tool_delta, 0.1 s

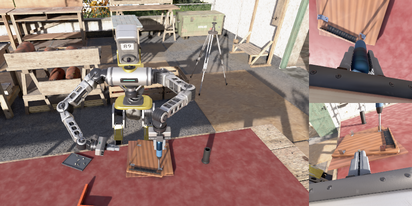R -218 927 962, 98 20 2, 2 1 -100, 2. L 29 819 860, 0 100 1, 100 0 2, 32. Base. Camera 1005, 0 53 85, 100 0 0

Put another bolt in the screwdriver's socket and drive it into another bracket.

R503499513500500499499 L501500501500499500490 B500500500
